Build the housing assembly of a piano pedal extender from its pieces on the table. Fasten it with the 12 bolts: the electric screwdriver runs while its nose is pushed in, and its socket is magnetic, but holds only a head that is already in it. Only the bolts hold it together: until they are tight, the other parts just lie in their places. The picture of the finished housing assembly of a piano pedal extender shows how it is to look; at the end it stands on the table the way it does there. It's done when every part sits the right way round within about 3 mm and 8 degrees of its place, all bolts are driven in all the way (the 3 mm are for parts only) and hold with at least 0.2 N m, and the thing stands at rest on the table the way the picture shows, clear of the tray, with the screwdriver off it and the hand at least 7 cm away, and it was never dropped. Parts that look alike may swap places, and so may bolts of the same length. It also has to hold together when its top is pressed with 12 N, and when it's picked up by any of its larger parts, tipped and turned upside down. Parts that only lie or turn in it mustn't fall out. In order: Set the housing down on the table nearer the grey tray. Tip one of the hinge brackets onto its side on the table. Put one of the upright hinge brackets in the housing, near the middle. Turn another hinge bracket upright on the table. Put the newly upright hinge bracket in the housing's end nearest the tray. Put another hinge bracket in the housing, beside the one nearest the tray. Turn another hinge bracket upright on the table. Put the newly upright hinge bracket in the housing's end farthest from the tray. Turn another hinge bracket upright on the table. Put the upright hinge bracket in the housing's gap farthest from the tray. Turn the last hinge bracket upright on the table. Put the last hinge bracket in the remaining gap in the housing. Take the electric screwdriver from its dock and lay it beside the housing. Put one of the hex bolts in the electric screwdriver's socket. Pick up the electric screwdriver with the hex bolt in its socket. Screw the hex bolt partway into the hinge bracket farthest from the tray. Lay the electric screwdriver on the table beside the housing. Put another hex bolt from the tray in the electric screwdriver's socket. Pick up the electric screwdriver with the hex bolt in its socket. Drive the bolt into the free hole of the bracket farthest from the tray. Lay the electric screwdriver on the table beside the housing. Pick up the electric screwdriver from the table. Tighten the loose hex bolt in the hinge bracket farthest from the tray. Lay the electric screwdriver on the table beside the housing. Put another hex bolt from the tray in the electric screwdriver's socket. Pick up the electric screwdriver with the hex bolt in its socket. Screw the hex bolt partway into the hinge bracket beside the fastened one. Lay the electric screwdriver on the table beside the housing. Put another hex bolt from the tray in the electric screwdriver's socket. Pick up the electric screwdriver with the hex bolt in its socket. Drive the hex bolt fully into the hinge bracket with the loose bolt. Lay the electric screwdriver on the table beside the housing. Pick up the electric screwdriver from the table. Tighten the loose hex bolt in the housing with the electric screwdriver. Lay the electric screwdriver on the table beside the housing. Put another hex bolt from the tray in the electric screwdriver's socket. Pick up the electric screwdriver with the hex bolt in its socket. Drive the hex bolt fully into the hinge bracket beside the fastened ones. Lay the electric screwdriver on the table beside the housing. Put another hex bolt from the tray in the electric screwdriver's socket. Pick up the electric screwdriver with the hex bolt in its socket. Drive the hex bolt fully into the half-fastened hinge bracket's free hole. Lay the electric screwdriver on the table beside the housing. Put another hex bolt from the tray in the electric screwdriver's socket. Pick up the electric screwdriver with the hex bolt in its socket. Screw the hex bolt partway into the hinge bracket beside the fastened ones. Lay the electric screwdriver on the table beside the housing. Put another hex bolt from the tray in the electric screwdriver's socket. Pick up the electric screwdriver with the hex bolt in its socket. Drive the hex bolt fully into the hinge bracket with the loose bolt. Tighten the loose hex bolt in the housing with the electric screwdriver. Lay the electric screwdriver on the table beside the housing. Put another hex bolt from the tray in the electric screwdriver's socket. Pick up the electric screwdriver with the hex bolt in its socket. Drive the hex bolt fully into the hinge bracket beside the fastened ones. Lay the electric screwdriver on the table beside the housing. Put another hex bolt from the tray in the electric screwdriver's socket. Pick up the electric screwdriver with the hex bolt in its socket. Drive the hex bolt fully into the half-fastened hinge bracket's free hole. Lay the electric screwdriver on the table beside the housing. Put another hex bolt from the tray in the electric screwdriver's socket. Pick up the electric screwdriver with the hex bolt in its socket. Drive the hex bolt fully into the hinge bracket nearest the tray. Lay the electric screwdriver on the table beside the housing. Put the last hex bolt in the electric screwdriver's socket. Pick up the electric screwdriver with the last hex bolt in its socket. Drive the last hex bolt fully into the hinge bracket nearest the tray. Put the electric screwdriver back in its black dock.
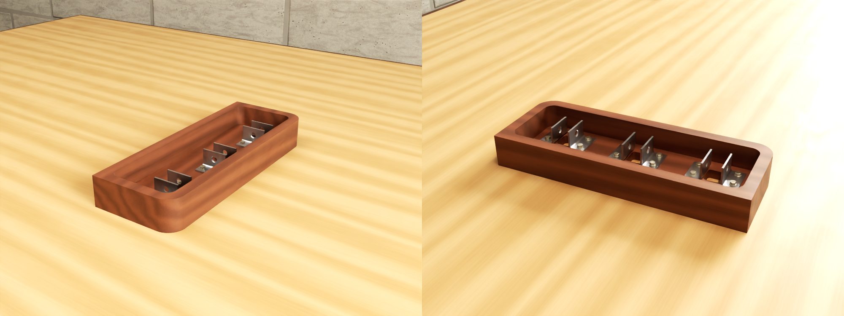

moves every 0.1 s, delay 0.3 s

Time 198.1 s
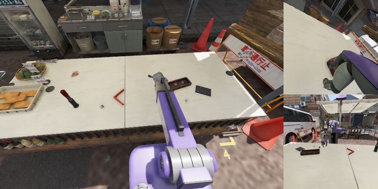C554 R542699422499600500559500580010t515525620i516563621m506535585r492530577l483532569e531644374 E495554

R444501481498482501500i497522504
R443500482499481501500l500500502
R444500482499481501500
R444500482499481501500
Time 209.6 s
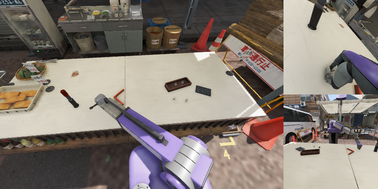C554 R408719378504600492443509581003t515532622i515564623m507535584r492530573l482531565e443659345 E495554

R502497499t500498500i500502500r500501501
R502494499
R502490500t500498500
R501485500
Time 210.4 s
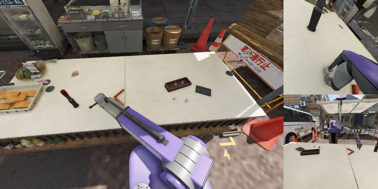C554 R408715378504600492443509581008t515528622i515566623m507536586r492531578l482532570e443656345 E495554

R518490507
hold
hold
hold
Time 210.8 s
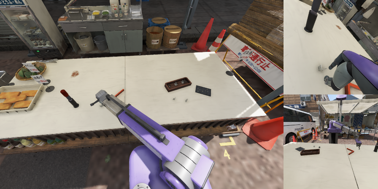C554 R413709380504600492442509581008t515528622i515566623m507536586r492531578l482532570e447651346 E495554

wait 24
Rt500502500i500498500
R500499501498496503500t500505500i500496499
R500500503496491506500t501508498i501492499r500500499
R500500504494487509500t502517494i503483496m500499496r500499496l501500497
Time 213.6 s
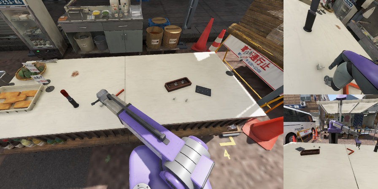C554 R414709381504600492442509581008t515528622i515566623m507536586r492531578l482532570e449650347 E495554

R500500504493486510500t503524489i504474491m500498496l501499496
R499500504492485510500t499497502i499504501m500500501r500500501l500500501
R499501505491485510500i498510502
R499501505491485510500l500501502
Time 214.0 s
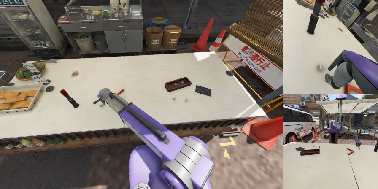C554 R414709381499599488435508575000t516536620i516558621m507536586r492531577l482532569e452651351 E495554

R499501504490485509500i498505501l500501502
R499500504490485509500
R498500504490485508500
R498501504489486508500
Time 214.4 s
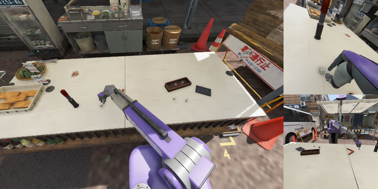C554 R412709383490597477420506560000t515535622i517561622m507536586r492531578l482532570e457654361 E495554

R498502504489485507500
R498502505488485506500
R498502505489485506500
R498503505490488505500
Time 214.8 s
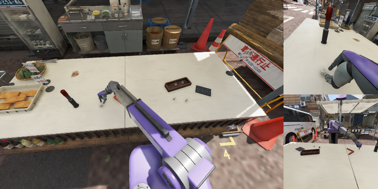C554 R411710384486592463410503543001t515533622i516563622m507536587r492531578l482532571e459657373 E495554

R498504504492490504500
R499503502495494502500
hold
hold
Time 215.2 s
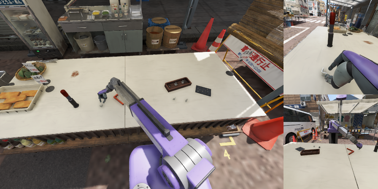C554 R410711385487584448403500525001t515533622i516563622m507536587r492531578l482532571e458663386 E495554

hold
hold
hold
hold
hold
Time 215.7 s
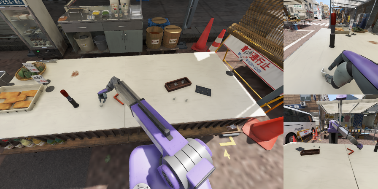C554 R410712385488582444402500520001t515533622i516563622m507536587r492531578l482532571e456665390 E495554

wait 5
R500499498
R500499494499500500500
R499500491
R498501489
R498503491
R499507494
R501510497
